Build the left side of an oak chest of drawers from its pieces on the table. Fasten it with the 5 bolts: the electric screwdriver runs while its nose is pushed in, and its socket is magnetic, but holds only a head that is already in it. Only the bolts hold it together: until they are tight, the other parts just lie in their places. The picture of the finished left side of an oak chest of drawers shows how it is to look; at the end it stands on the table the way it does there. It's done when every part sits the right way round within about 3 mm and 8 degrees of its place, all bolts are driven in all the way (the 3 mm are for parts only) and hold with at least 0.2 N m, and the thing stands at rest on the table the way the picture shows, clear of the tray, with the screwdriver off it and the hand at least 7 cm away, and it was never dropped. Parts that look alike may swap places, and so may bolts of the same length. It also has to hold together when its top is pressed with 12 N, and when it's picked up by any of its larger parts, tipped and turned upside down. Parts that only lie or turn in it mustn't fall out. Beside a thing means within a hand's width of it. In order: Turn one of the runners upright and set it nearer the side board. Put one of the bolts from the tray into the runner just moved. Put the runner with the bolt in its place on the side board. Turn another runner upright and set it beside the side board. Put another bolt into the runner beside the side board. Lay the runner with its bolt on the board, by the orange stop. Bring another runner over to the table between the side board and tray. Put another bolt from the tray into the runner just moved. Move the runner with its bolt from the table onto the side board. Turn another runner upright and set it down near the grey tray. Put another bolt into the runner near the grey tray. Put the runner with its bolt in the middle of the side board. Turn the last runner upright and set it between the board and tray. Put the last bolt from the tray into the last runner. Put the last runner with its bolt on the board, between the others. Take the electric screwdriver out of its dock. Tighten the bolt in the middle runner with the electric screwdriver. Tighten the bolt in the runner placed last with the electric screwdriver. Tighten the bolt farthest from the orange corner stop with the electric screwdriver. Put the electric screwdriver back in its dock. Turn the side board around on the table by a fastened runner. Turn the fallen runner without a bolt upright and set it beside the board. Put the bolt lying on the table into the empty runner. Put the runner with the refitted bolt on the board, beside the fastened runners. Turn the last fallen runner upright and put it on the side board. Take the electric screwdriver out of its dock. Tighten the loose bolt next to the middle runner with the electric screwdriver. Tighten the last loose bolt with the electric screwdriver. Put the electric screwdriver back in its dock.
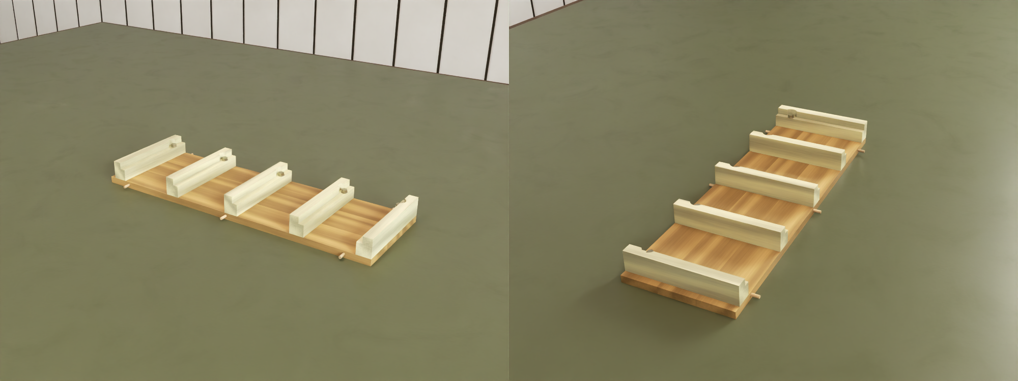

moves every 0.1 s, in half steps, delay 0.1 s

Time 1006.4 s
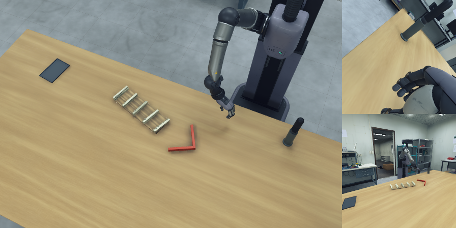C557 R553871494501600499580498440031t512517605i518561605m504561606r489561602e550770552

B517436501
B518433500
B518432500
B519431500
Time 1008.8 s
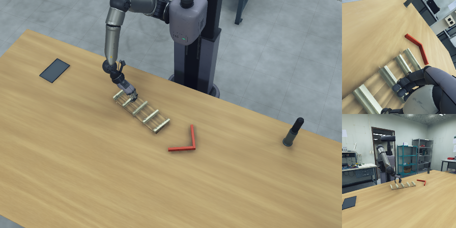C557 R440871517501600499580498440031t512517605i518561605m504561606r489561602e437770575

hold
hold
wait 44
R497510500500494500500
R489524502500488500500
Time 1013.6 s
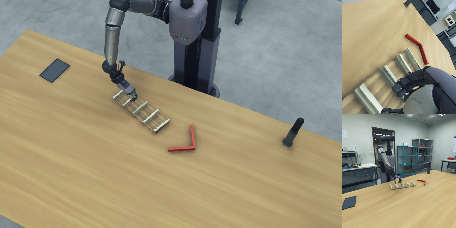C557 R440871517501600499581498441031t512517605i518561605m504561606r489561602e436770575

R486538499500486500500
R487546498499488502500
R493544500
R497538500
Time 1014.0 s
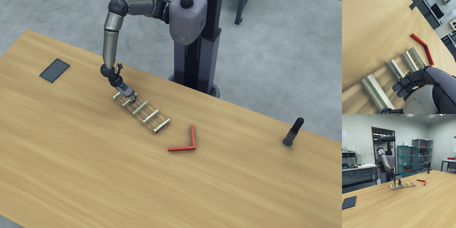C557 R438878517501600499585498447031t512517605i518561605m504561606r489561602e434776572

R499526502500498500500
hold
hold
Rt500503500i500497500m500497500r500498500
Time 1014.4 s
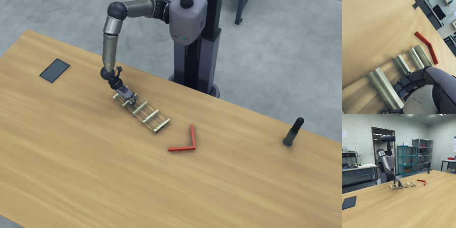C557 R437881517502600499585498447031t512517605i518561605m504561606r489561602e433779571

R503498500t500506500i500495500m500494500r500495500
Ri500495500
Rt500505500i500495500m500494500r500495500
Rt500505500i500495500m500494500r500495500
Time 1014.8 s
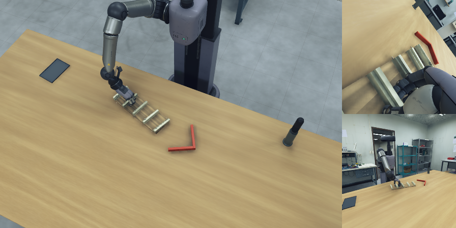C557 R437881517502600499585498447020t513523605i518556605m504555606r489556602e433779571

Rt500504500i500495500m500494500r500495500
Rt500501500i500494500m500494500r500495500
Rt500499500i500494500m500494500r500495500
Ri500499500m500494500r500495500
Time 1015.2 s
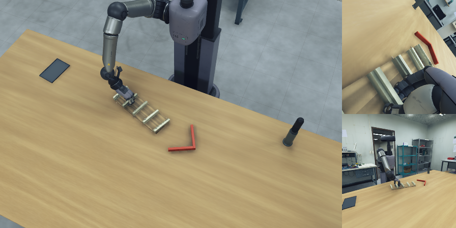C557 R437881517502600499585498447013t513524605i518550606m504548606r489550602e433779571

Rt500507499i500498499m500499499r500493500
Rt501512497i500496498
Rt501516496i500494498m500498498
Rt501513496m500497498
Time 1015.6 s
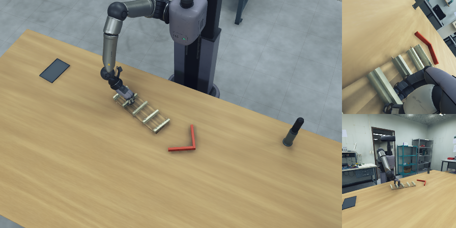C557 R437881517501600499585498447010t513526605i518550606m503548606r489545603e433779571

Rt501513496i499492498m500495498r501497499
hold
Rr501496498
Rm500496498
Rr500497499
Ri500493497
hold
Rt500513496
hold
hold
Rr501496498
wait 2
Rm501497499r500497499
